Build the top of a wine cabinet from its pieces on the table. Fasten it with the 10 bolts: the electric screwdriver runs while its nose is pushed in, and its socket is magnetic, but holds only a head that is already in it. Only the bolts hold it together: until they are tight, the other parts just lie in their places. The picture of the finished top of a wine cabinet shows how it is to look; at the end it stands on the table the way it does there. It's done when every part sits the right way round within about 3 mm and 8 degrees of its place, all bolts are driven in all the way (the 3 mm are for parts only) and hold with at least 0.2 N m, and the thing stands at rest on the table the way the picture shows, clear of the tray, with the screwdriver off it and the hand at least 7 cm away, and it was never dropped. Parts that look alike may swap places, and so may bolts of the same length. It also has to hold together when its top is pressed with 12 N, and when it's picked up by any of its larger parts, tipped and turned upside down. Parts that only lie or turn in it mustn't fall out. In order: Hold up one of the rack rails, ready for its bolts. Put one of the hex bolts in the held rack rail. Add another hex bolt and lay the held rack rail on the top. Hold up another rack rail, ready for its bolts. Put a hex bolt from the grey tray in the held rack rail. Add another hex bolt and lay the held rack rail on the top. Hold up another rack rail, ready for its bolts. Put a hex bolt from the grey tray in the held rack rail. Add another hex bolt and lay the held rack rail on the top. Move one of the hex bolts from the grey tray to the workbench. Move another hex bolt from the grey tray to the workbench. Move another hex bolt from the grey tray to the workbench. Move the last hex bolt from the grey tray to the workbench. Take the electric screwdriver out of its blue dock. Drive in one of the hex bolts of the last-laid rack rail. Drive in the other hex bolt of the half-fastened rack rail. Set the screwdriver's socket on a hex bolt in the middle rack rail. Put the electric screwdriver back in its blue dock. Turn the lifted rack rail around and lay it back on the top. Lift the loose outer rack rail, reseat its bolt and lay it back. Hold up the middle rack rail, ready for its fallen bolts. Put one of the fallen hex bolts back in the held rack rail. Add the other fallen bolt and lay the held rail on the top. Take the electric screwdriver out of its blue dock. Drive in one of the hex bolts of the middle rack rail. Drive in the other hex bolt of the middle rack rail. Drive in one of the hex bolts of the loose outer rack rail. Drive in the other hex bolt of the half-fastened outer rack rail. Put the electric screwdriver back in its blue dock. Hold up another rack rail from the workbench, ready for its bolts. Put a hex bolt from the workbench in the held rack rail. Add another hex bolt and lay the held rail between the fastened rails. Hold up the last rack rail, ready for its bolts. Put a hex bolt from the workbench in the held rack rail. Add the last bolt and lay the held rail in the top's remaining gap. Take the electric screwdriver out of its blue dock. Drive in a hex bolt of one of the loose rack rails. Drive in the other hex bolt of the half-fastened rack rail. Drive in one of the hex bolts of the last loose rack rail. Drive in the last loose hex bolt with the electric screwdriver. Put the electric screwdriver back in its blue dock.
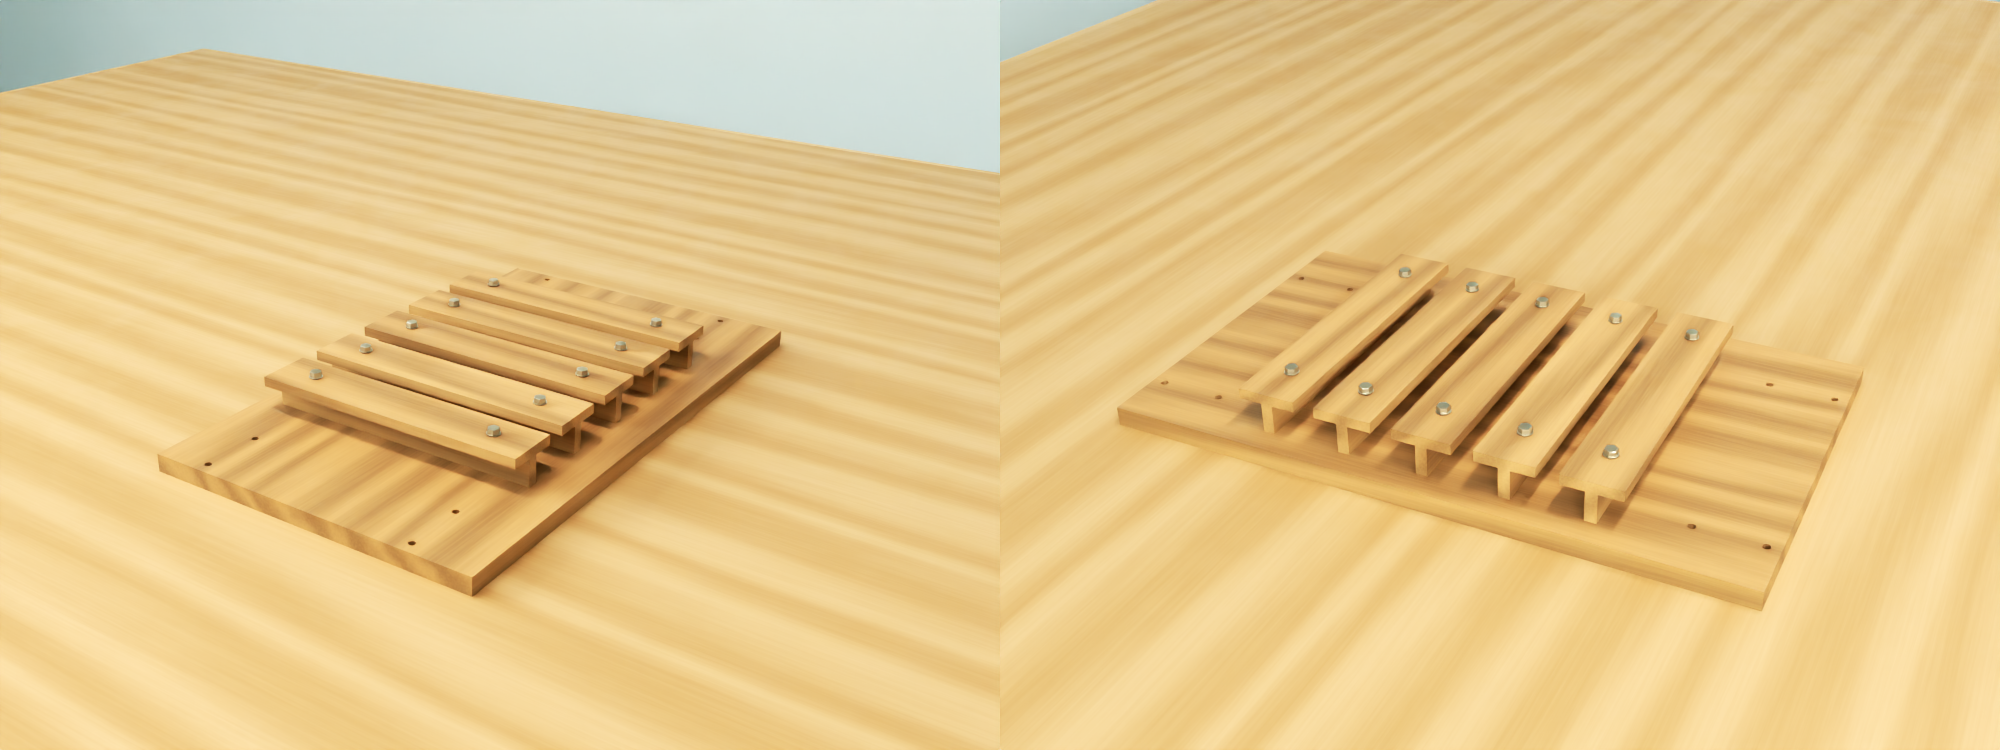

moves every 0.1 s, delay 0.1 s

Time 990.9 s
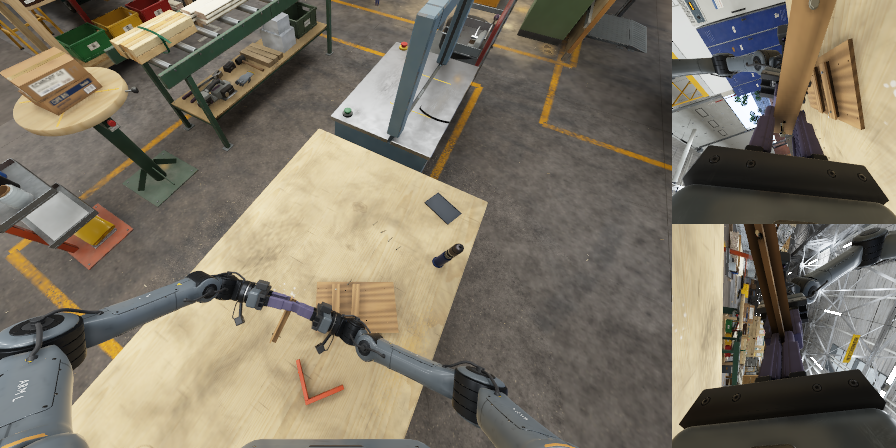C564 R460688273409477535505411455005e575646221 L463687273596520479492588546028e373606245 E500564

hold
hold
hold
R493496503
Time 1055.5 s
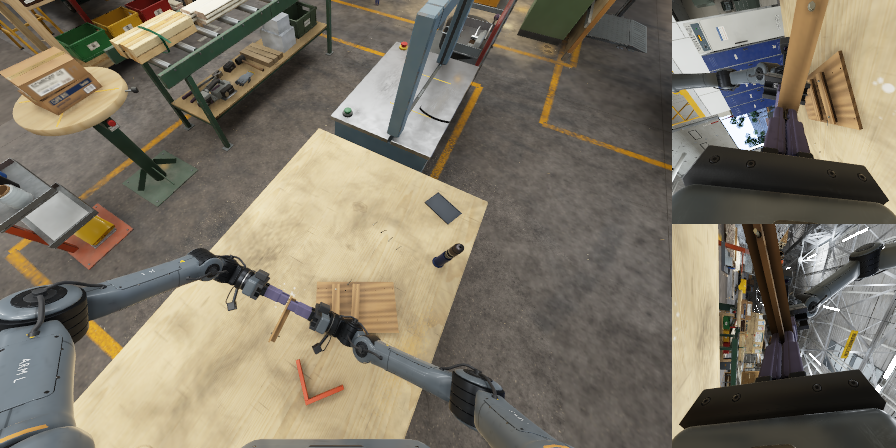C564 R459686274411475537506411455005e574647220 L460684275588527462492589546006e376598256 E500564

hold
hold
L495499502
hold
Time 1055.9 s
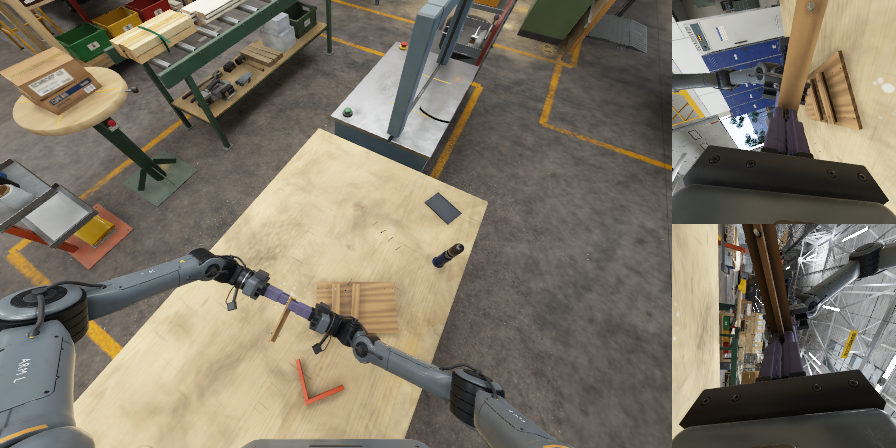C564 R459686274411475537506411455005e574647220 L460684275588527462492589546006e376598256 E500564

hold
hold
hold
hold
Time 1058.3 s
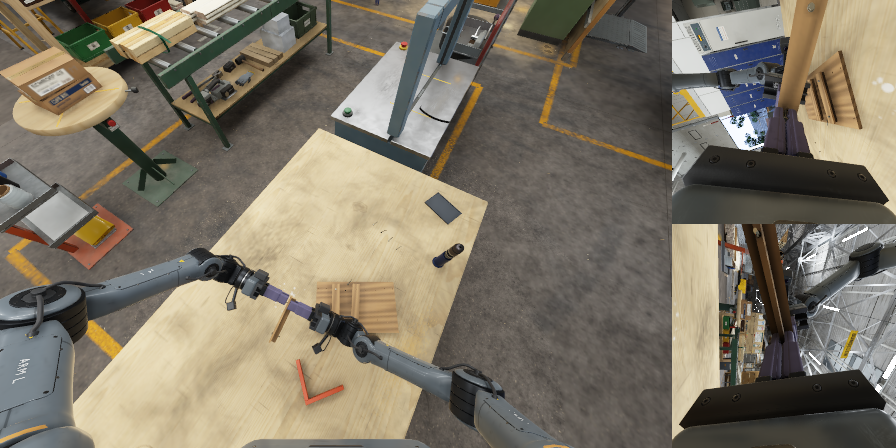C564 R459686274411475537506411455005e574647220 L460683276588527462492589546006e376598256 E500564

hold
hold
hold
hold
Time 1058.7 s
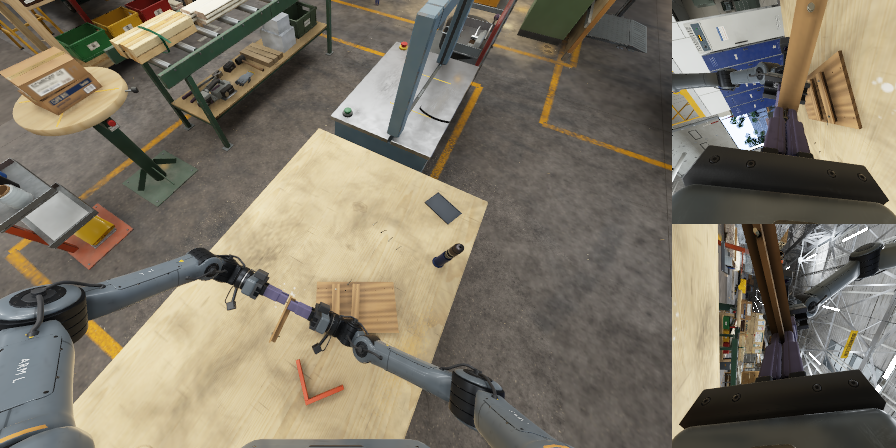C564 R459686274411475537506411455005e574647220 L460683276588527462492589546006e376598256 E500564

hold
hold
hold
hold
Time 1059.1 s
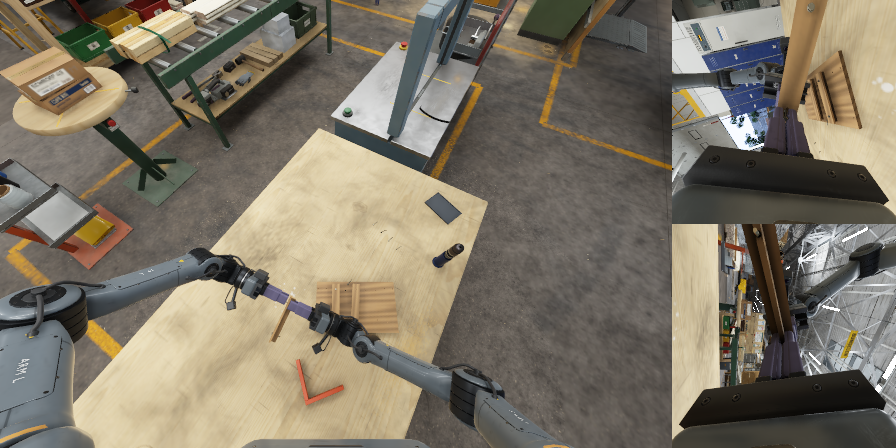C564 R459686274411475537506411455005e574647220 L460683276588527462492589546006e376598256 E500564

hold
hold
hold
L495500502
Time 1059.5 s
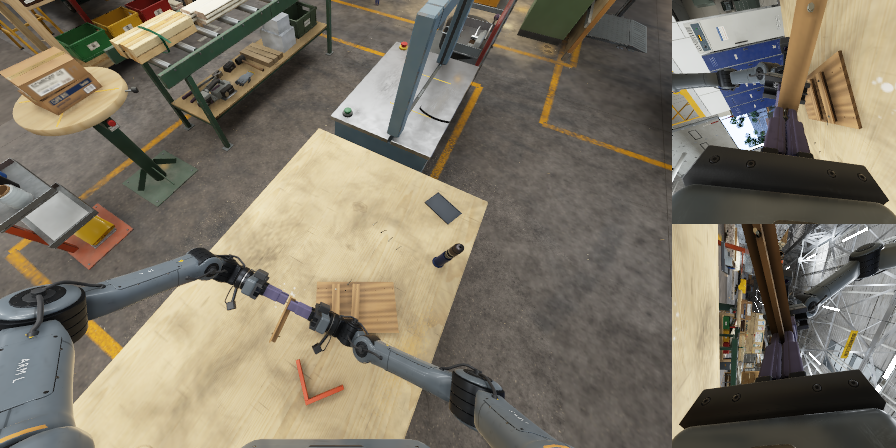C564 R459686274411475537506411455005e574647220 L460683276588527462492589546006e376598256 E500564

hold
hold
hold
hold
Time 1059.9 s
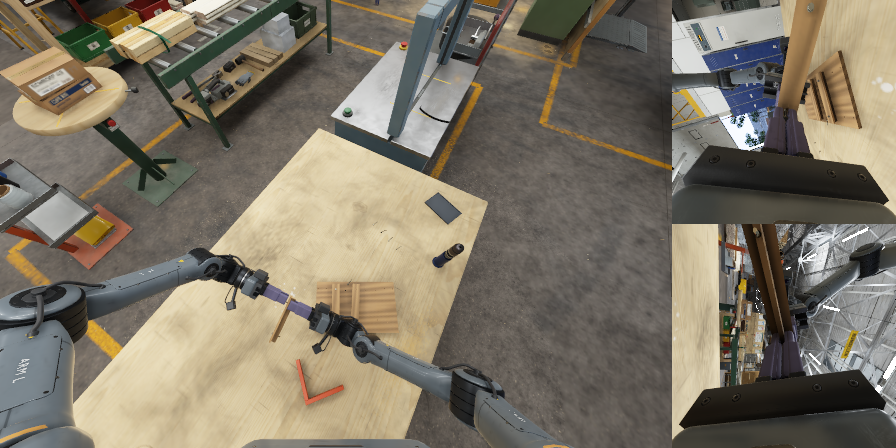C564 R459686274411475537506411455005e574647220 L459683276588527462492589546006e376598256 E500564

hold
hold
hold
hold
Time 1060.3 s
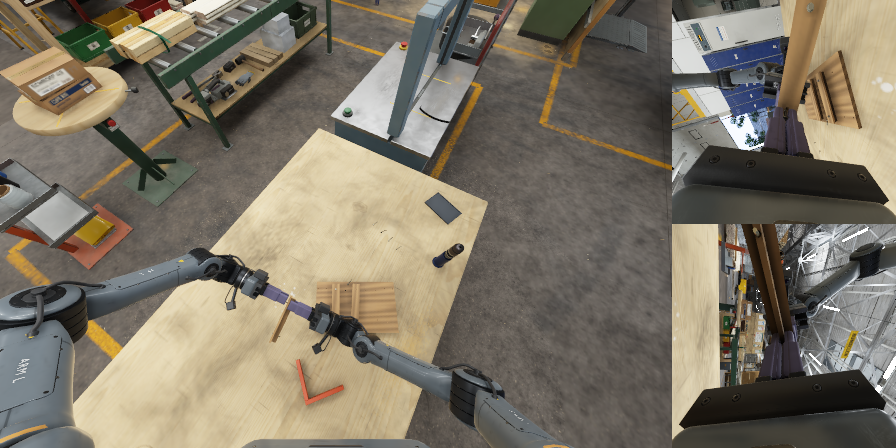C564 R459686274411475537506411455005e574647220 L459683276588527462492589546006e376598256 E500564

hold
hold
hold
hold
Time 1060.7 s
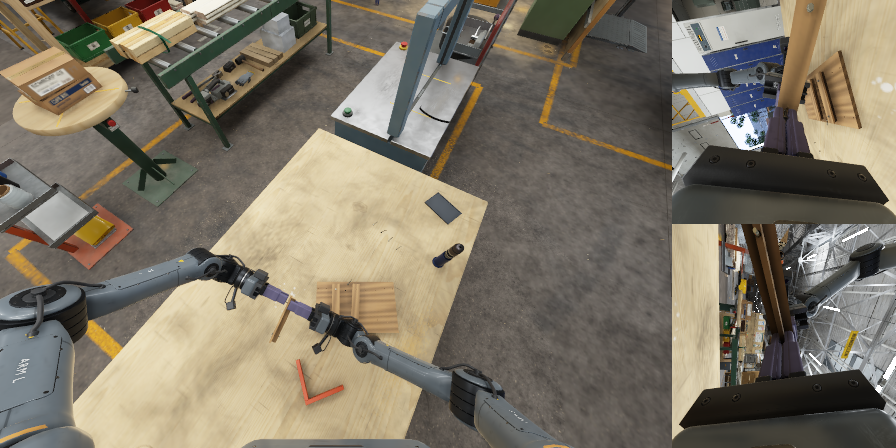C564 R459686274411475537506411455005e574647220 L459683276588527462492589546006e376598256 E500564

hold
hold
hold
hold
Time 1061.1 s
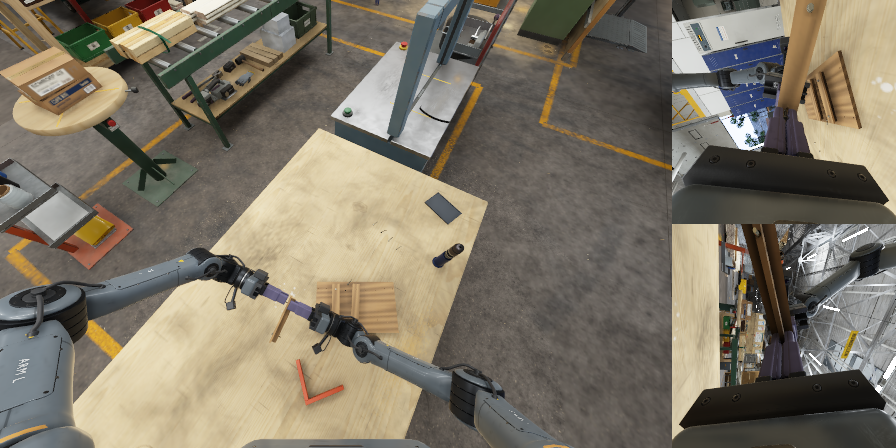C564 R459686274411475537506411455005e574647220 L459683276588527462492589546006e376598256 E500564

hold
hold
L496499502
hold
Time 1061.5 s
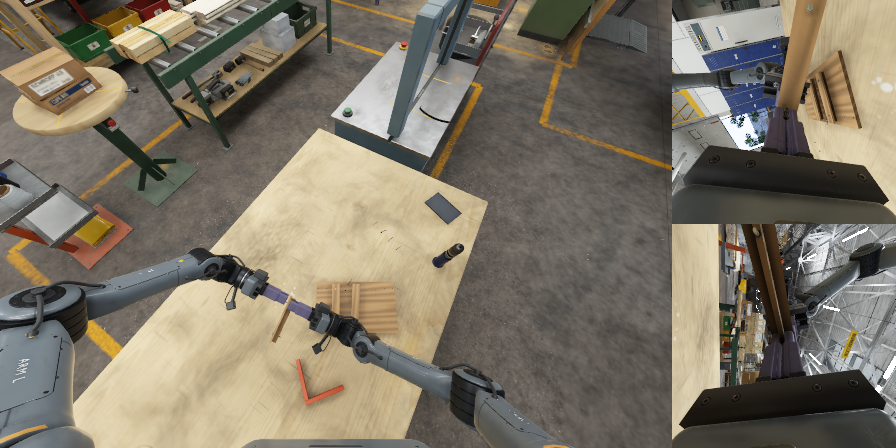C564 R459686274411475537506411455005e574647220 L459683276588527462492589546006e376598256 E500564

hold
hold
L495500502
hold
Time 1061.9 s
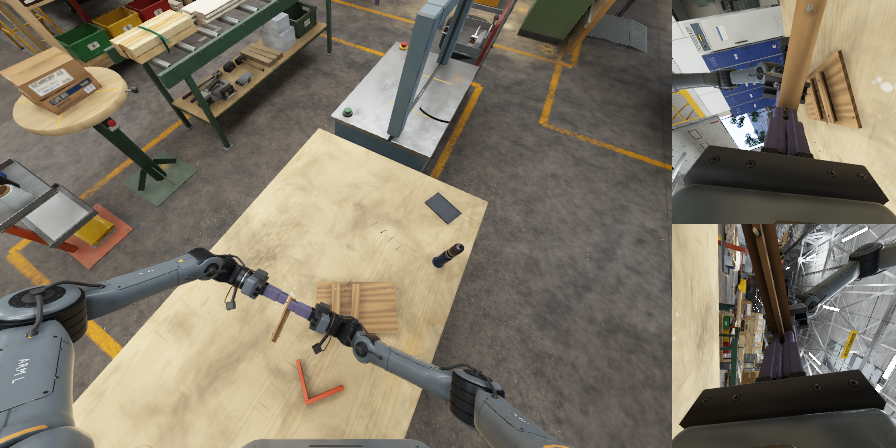C564 R459686274411475537506411455005e574647220 L459683276588527462492589546006e376598256 E500564

hold
hold
hold
hold
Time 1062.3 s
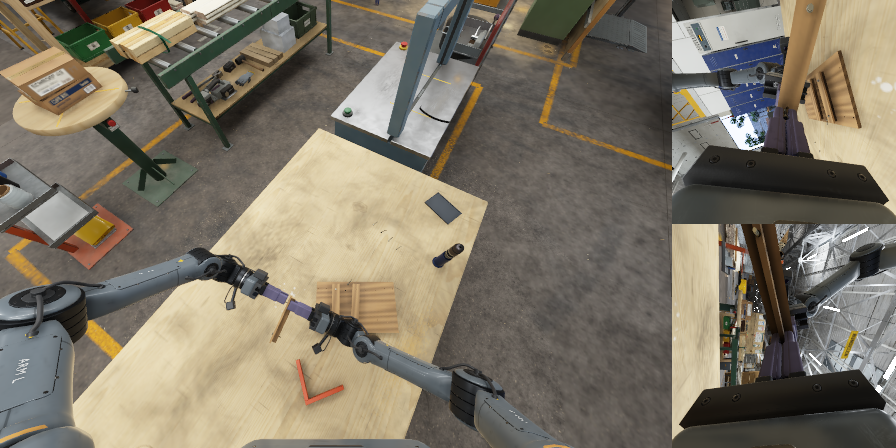C564 R459686274411475537506411455005e574647220 L459683276589527462492589546006e376598256 E500564

hold
hold
hold
hold
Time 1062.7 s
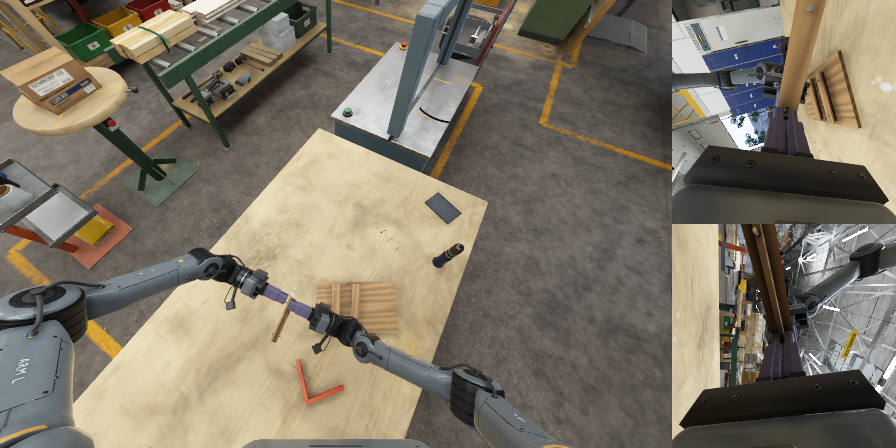C564 R459686274411475537506411455005e574647220 L459683276589527462492589546006e376598256 E500564

hold
hold
hold
hold
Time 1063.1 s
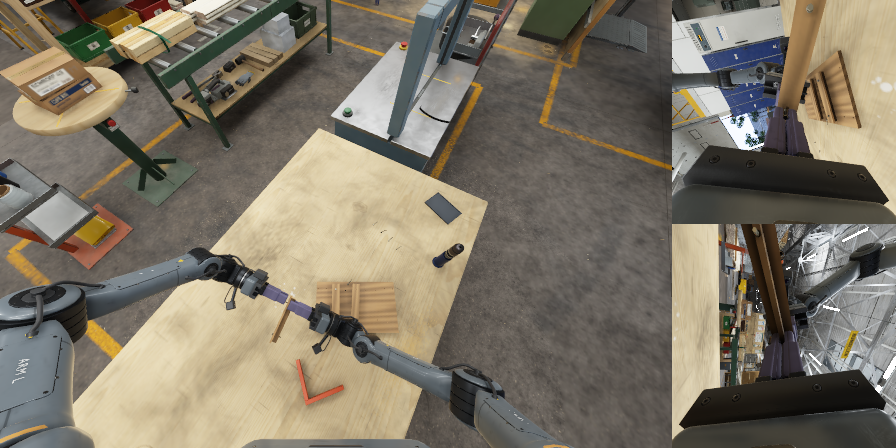C564 R459686274411475537506411455005e574647220 L459683276589527462492589546006e376598256 E500564

hold
hold
L496499502
hold
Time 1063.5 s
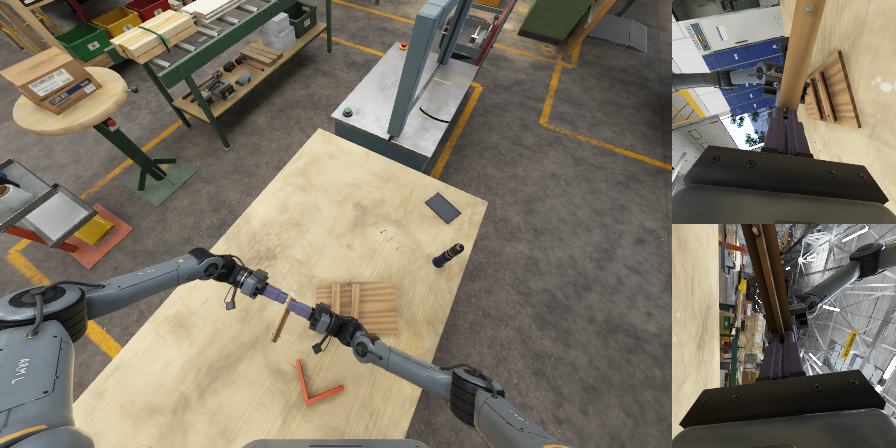C564 R459686274411475537506411455005e574647220 L459683276589527462492589546006e376598256 E500564

hold
hold
hold
L495500502
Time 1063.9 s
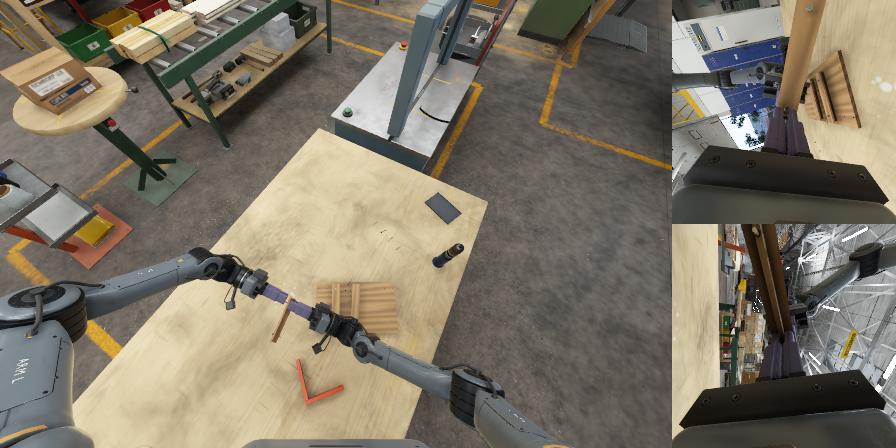C564 R459686274411475537506411455005e574647220 L459683276588527462492589546006e376598256 E500564

hold
hold
L496499502
hold
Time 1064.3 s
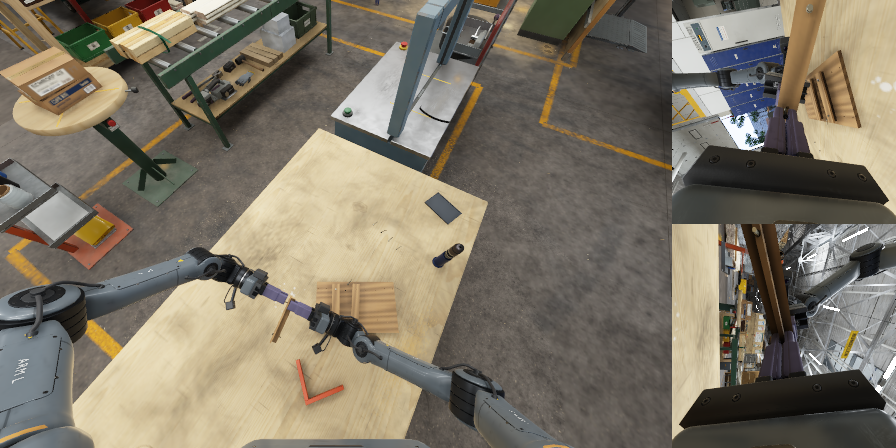C564 R459686274411475537506411455005e574647220 L459683276589527462492589546006e376598256 E500564

hold
hold
hold
hold
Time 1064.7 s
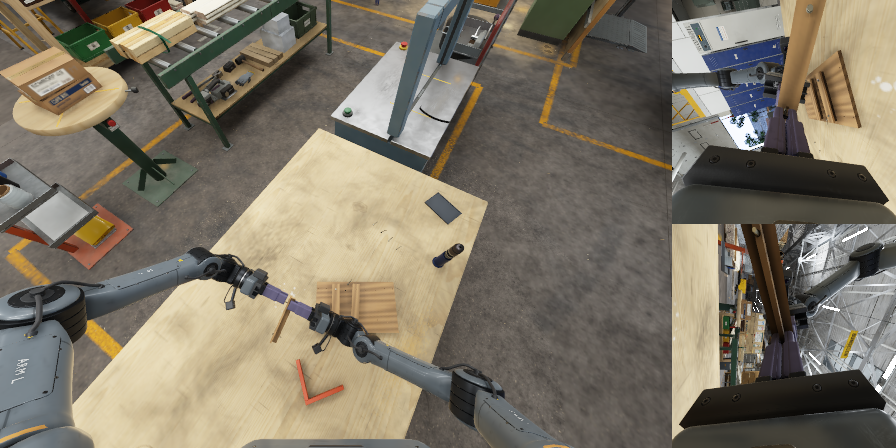C564 R459686274411475537506411455005e574647220 L459683276588527462492589546006e376597256 E500564

hold
hold
hold
hold
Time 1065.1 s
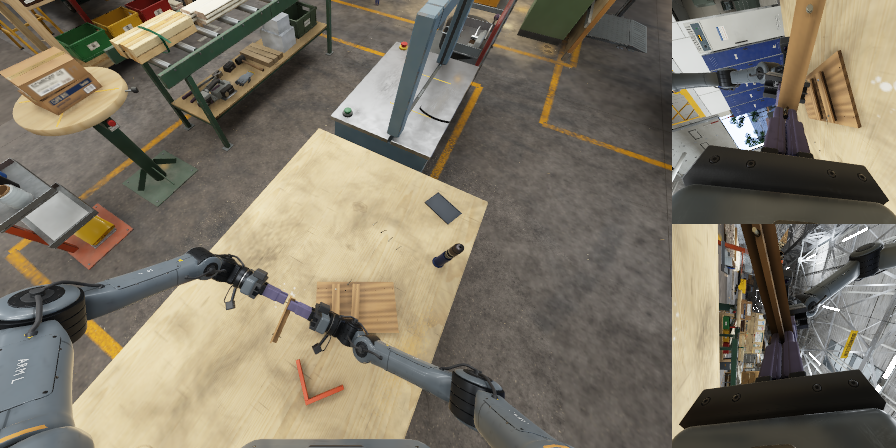C564 R459686274411475537506411455005e574647220 L459683276588527462492589546006e376597256 E500564

hold
hold
hold
hold
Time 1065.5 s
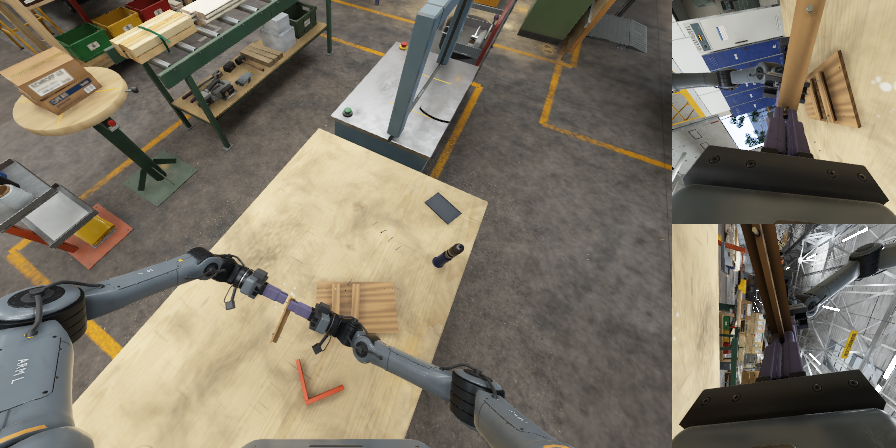C564 R459686274411475537506411455005e574647220 L459683276588527462492589546006e376597256 E500564

hold
L495499502
hold
hold
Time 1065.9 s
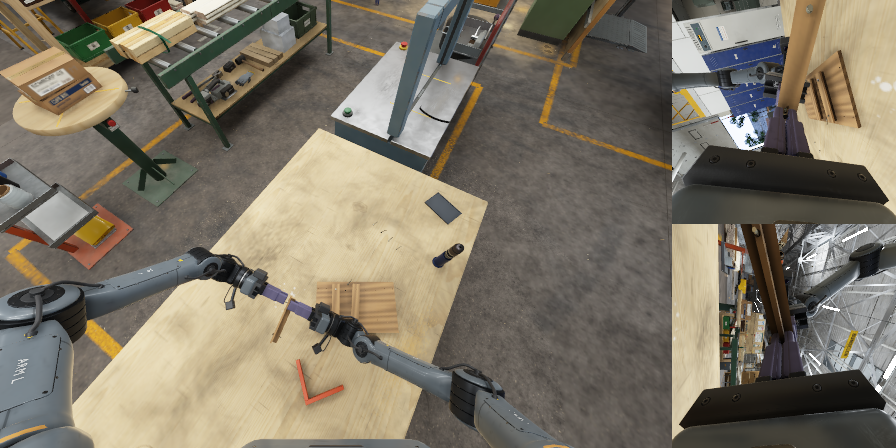C564 R459686274411475537506411455005e574647220 L459683276589527462492589546006e376597256 E500564

hold
hold
hold
hold
